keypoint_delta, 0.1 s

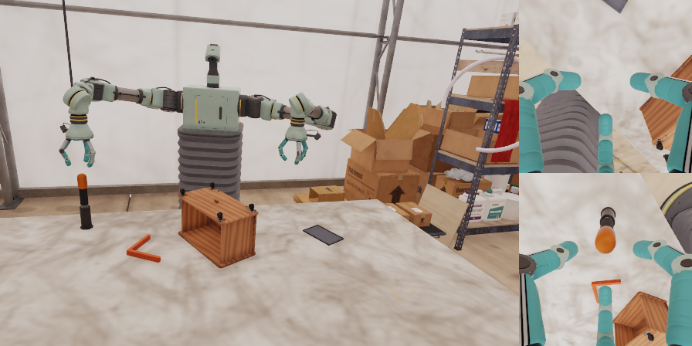R -661 425 1301, -2 100 -4, 83 4 56, 70, tips 0 -43 146, 37 21 146, -37 21 146. L 173 408 1440, 0 100 0, 17 0 -98, 60, tips 0 38 140, 33 -19 140, -33 -19 140. Base. Camera 705, 2 31 95, 100 -6 0

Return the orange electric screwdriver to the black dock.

done
